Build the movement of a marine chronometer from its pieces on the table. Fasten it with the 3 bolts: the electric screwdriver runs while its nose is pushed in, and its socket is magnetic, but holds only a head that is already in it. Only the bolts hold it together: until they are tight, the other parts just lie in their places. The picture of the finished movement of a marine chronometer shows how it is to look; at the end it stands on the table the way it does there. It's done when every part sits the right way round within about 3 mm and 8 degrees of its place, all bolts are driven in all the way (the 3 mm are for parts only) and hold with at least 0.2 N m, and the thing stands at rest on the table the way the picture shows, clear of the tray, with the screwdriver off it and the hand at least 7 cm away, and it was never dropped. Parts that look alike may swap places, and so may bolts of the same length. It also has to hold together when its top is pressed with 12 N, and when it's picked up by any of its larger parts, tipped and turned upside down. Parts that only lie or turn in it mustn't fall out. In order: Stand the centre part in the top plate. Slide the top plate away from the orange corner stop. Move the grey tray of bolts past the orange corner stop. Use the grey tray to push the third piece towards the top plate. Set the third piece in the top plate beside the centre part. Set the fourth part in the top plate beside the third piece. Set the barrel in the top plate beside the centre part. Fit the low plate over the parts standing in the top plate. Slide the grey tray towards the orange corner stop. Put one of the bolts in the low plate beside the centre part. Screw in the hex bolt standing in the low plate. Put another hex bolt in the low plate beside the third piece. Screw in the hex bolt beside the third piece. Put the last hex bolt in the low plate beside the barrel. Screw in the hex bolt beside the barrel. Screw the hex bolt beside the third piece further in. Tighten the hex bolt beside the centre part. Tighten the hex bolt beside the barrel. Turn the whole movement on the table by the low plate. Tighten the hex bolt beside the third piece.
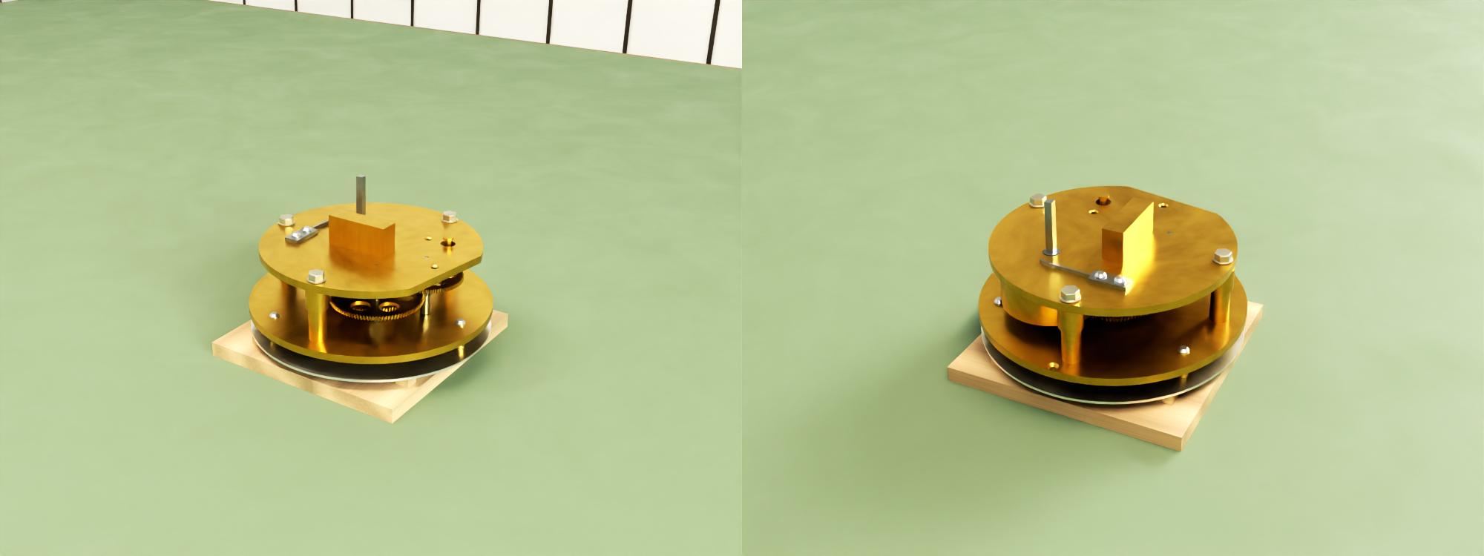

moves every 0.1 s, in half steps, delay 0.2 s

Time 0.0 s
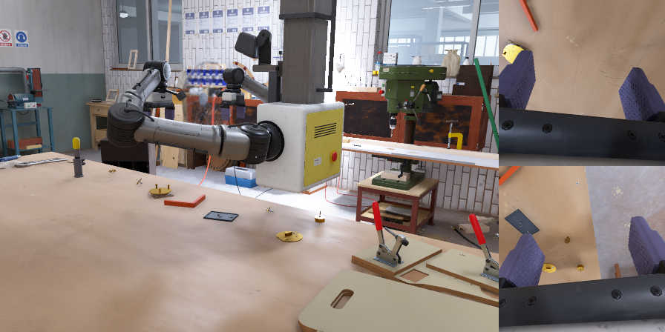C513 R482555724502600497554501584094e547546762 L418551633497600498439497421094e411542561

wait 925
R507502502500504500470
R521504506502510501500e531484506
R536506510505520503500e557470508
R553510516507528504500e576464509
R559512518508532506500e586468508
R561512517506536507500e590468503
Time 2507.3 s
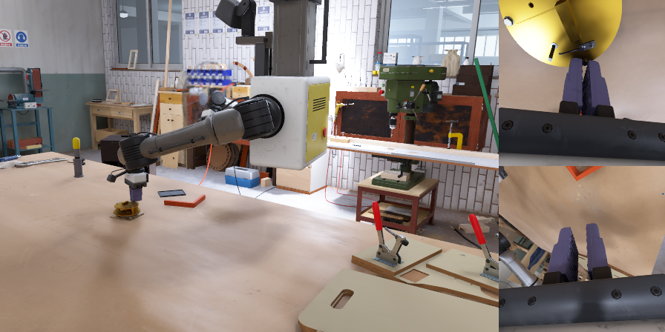C513 R454575728485579440556557560014e542563753 L393628659499600504451496587005e415565579

L499500487498606501500
L494500487500604500500
L494500490500588500500
L495500491500566500514
L498500497500536500505
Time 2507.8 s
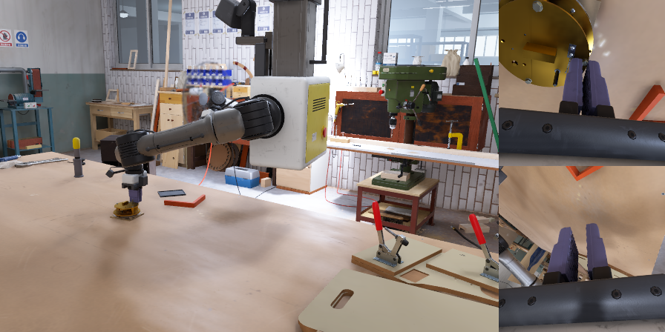C513 R454575728485579440556557560014e542563753 L395628653502600503545497589005e413562576

L499500498500512500500
hold
hold
L496500498500500500497
L499500498500500500500
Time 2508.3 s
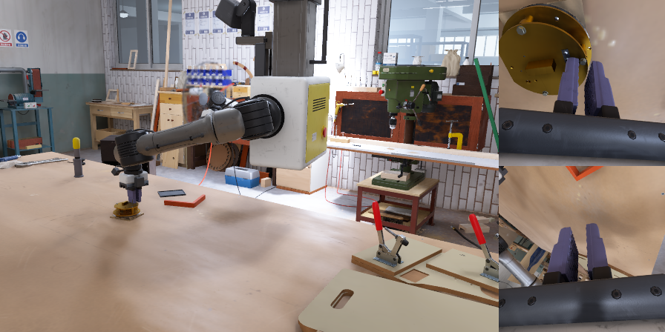C513 R454575728485579440556557560014e542563753 L395628652503600502570496571011e413562575

hold
hold
L500496500500500500497
L500494500
L498494501
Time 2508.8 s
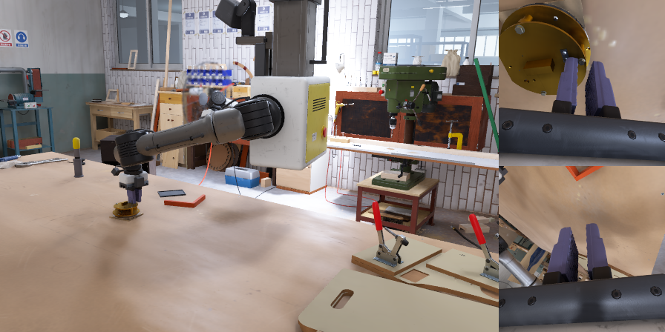C513 R454575728485579440556557560014e542563753 L395628652503600502570497571013e413562575

hold
L500498500
hold
hold
hold
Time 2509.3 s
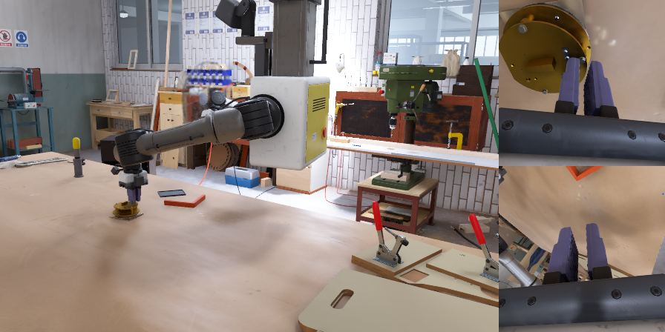C513 R454575728485579440556557560014e542563753 L394627651503600502570497571010e413561575

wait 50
L500500500500486500500e498494504
L501502502498464501500
L502500503497438499500
L503500510499412498500
L504500514500398500500
L503500512500394500500e504506511
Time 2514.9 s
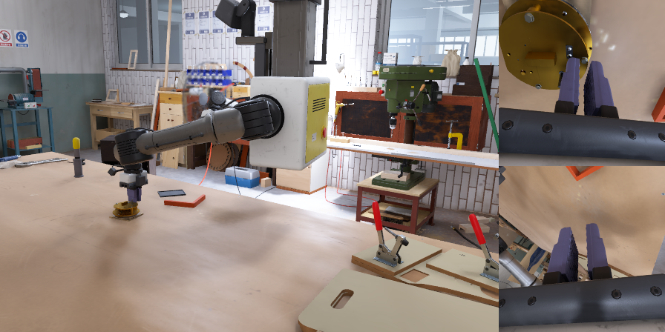C513 R454575728485579440556557560014e542563753 L394627652503600501550497586010e413561575

L498500513500392500500
L494500513500394500500
L494500513500392500500
L491500512500392500500e503504512
L489502509500392500500
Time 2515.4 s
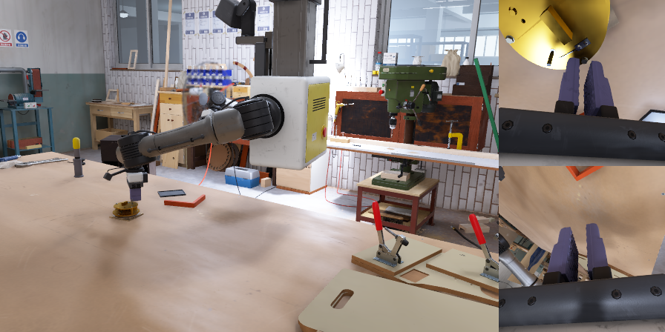C513 R454575728485579440556557560014e542563753 L393627658500600503458497591010e415564579

L487500506500394500500
L488498503500394500500
L488500500500394500500
L488500500500392500500e503504505
L486502497500392500500
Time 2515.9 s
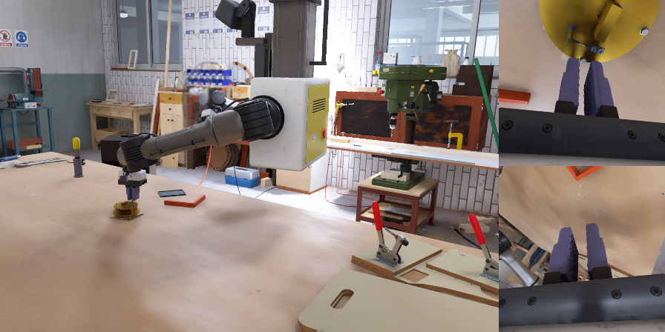C513 R454575728485579440556557560014e542564753 L388627659497600502403497525010e416566581

L488500496500406500500
L491500493500428500500
L497502495500456500500
L498502497
L500502500
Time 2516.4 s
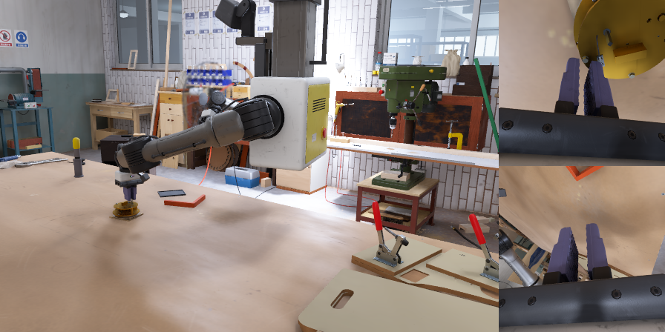C513 R454575728485579440556557560014e542563753 L383627656496600499425497434010e417568581

L498502501500500500500
L500504500
L500502500500500500497
hold
hold
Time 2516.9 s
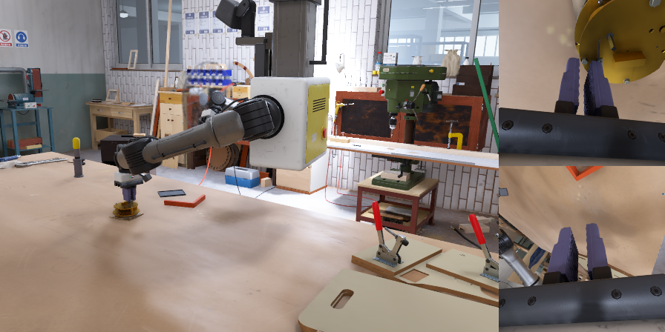C513 R454575728485579440556557560014e542563753 L383628656497600499431497428010e417569581

hold
L500500500500500500497
hold
hold
L503500501500514500507
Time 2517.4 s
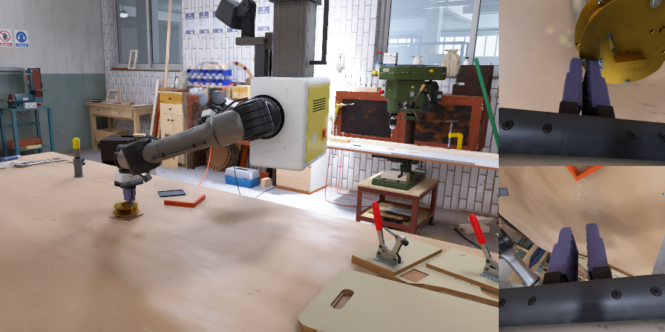C513 R454575728485579440556557560014e542563753 L383628656496600499431497428005e417569581

L504500502500536500500
L508502505500562500500e498490504
L510502505500588500500
L514502503500602500500
L514500501500606500500
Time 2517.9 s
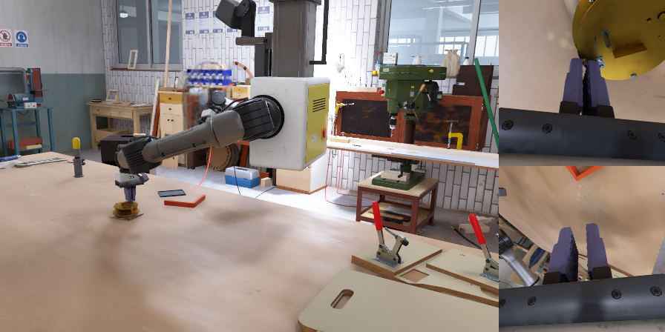C513 R454575728485579440556557560014e542563753 L384628657496600500415497448005e417568582

L515500498500608500500
L514500496500608500500e494488494
L512500493498608501500
L511502491498608501500
L508502490500606500500
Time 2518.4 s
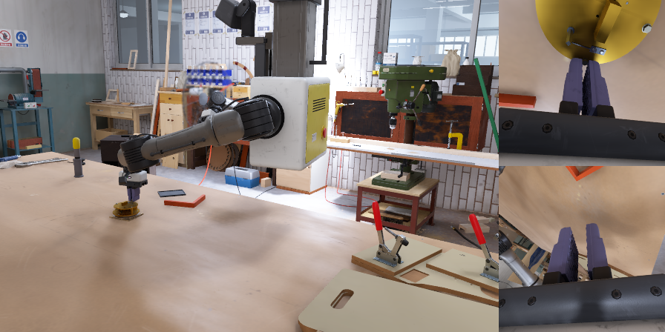C513 R454575728485579440556557560014e542563753 L389628660498600503409497540005e416566581

L506502487500606500500e493488488
L503500486500608500500
L501500486500608500500
L497500488500608500500
L496500486500606500500
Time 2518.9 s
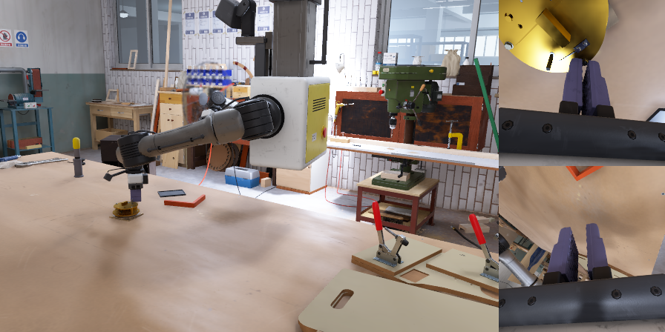C513 R454575728485579440556557560014e542563753 L394628656501600503483497599005e414563578

L494500490500594500500e493488492
L493500492500572500515
L497500495500544500505
L498500497500518500500
hold
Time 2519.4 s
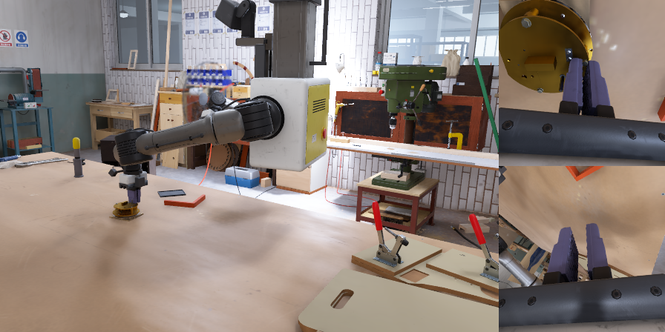C513 R454575728485579440556557560014e542564753 L394628651503600501565497576005e413561575

L499500498498500501500
L496498498
L500494500
L501494502
hold
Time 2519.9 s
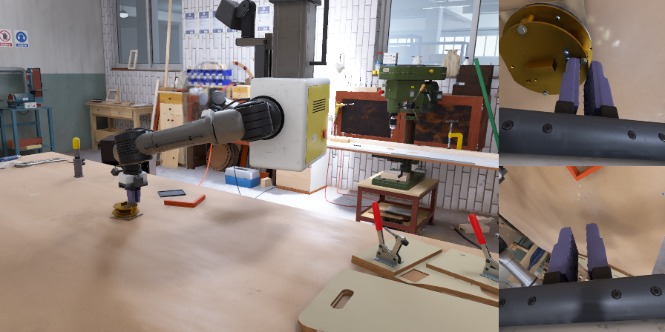C513 R454575728485579440556557560014e542564753 L394628651503600501571497571010e413561575

hold
hold
hold
hold
hold
hold
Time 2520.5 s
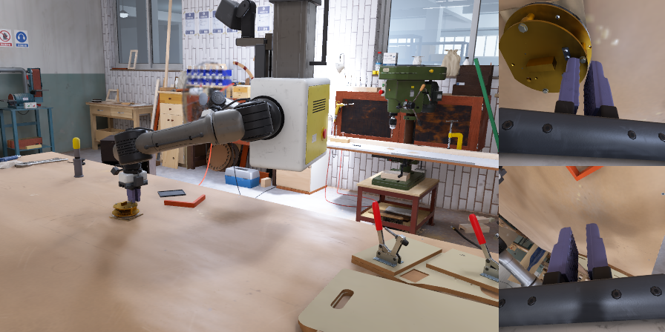C513 R454575728485579440556557560014e542564753 L394627651503600501571497571010e413561575

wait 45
L500500500500498500500
L500500500500480500500
L501500502503458501500
L501500506503430501500
L503500510500406500500e505504509
L504500514500394500500
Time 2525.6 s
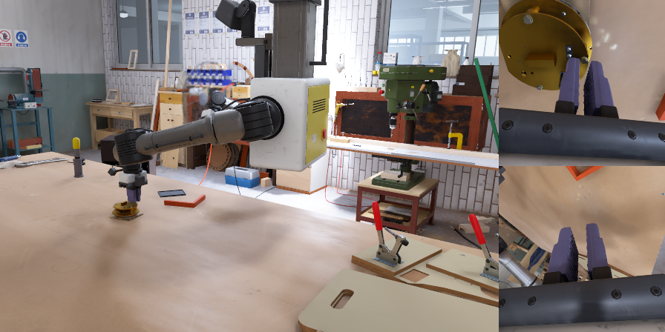C513 R454575728485579440556557560014e542564753 L394628652502600502554497584010e413561575

L500500516500394500500
L498502513500394500500
L496498512500392500500e504504514
L493498511500392500500
L490498511500394500500
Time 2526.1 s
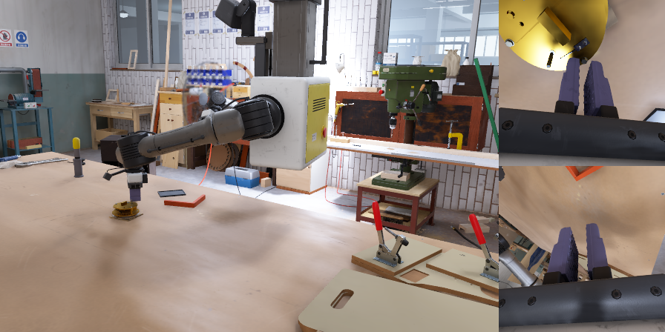C513 R454575728485579440556557560014e542563753 L393628657500600504472497596010e414564577

L489500509500394500500
L487502506500394500500e504506511
L485502502500392500500
L484500500500392500500
L487500498500392500500
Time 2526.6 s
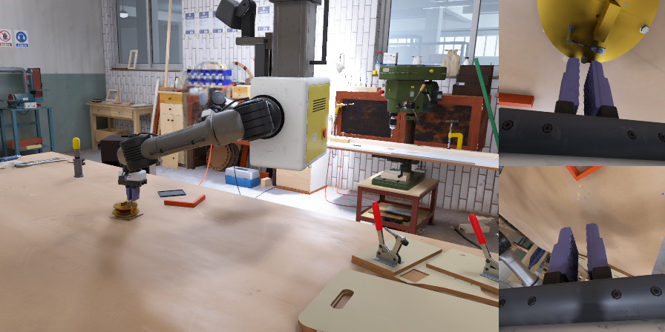C513 R454575728485579440556557560014e542563753 L387628659497600502402496520010e416565581

L490500495500396500500e503504501
L491500493500414500500
L492502495500436500500
L496504498500464500500
L500502500500486500500
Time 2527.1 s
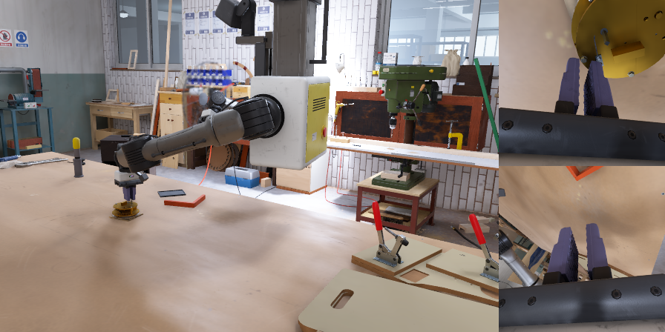C513 R454575728485579440556557560014e542563753 L383627656496600499423496437010e417567582

L500502500
L500504500
hold
L500502500500500500497
L500500500
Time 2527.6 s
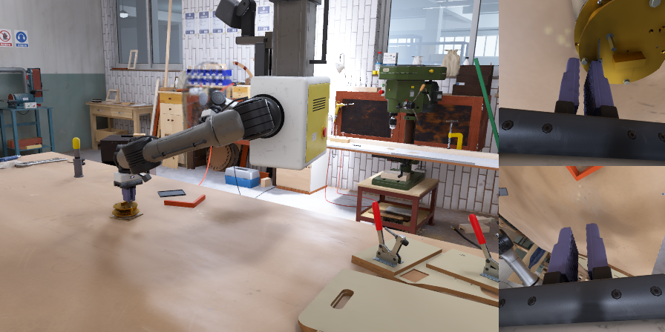C513 R454575728485579440556557560014e542563753 L382628656497600498430496428010e417568582

hold
L500500500500502500507
hold
L500500500500500500497
hold
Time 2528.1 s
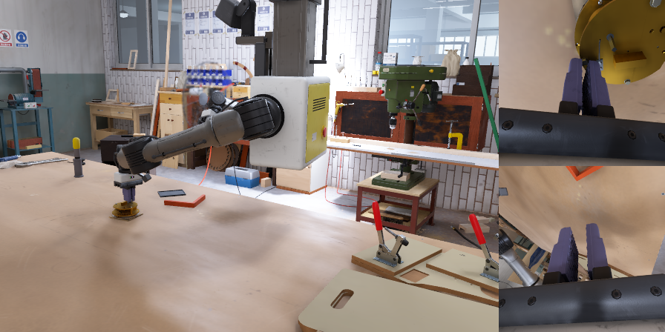C513 R454575728485579440556557560014e542563753 L383628656497600498430496429005e417568582

L500500500500500500497
hold
hold
hold
hold
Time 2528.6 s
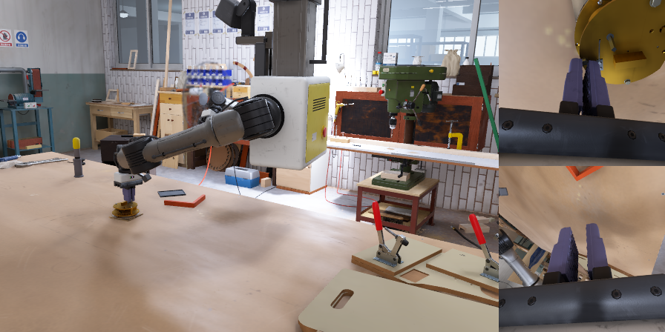C513 R454575728485579440556557560014e542563753 L383628656497600498430496429005e417568582

L500500500500500500507
hold
hold
hold
hold
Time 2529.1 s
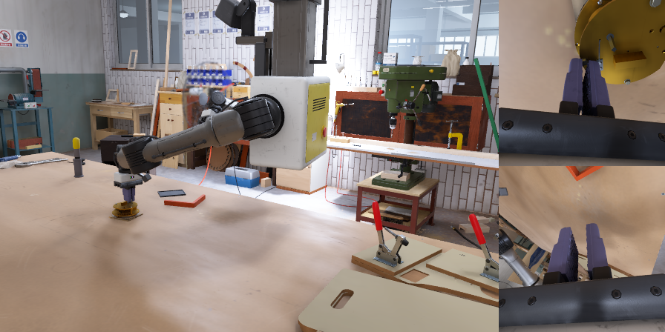C513 R454575728485579440556557560014e542563753 L383628656497600498430496429005e417568582

hold
hold
hold
hold
hold
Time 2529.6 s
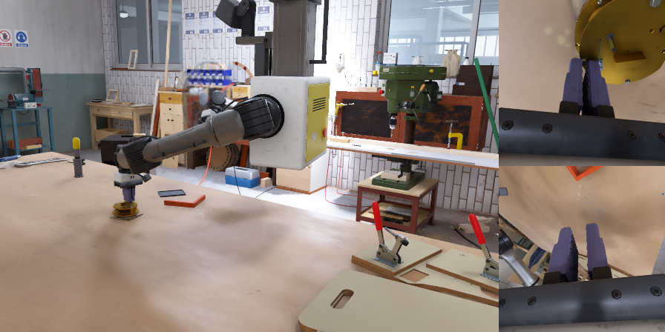C513 R454575728485579440556557560014e542563753 L383628656497600498430496429005e417568582

L501500502500510500500
L504500502500530500500
L507500503500556500500
L510500505500582500500
L512500504500600500500
